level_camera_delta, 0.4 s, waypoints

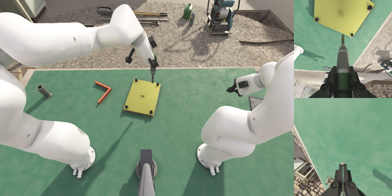R 510 694 511, -39 88 29, 15 37 -92, 2. L 31 495 542, 45 89 9, -20 0 98, 29. Camera 795, 0 84 55, 100 0 0

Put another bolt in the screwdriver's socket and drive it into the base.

R427500505523447497498 L500499500500500500471
